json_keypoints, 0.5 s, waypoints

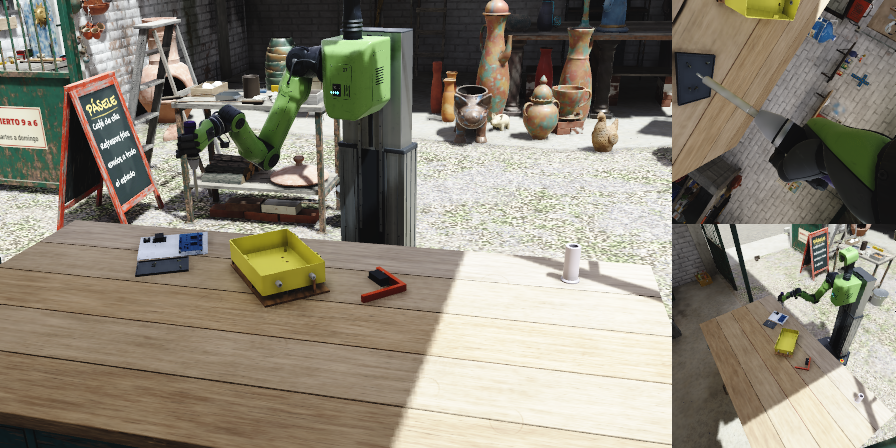R 587 -309 1081, 69 -71 -12, 70 70 -12, 0, tips 37 66 101, 20 35 72, 6 34 71, -9 30 66. Base. Camera 2001 1098 1590, -80 -48 -37, -51 86 -3
{"arm": {"points": [503.6, -223.9, 1095.2, 580.0, -316.1, 1082.0, 594.0, -302.0, 1079.6], "thumb": [36.5, 65.5, 101.2], "index": [19.6, 35.1, 71.6], "middle": [5.7, 34.1, 70.7], "ring": [-9.0, 29.7, 66.3]}, "base": [0.0, 0.0, 0.000]}

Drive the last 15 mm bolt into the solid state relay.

{"arm": {"points": [539.6, -282.9, 1071.4, 607.3, -381.6, 1058.0, 622.2, -368.8, 1054.4], "thumb": [33.8, 69.9, 98.5], "index": [21.7, 44.0, 56.7], "middle": [5.5, 44.6, 55.4], "ring": [-10.8, 43.7, 54.3]}, "base": [0.0, 0.0, -0.001]}
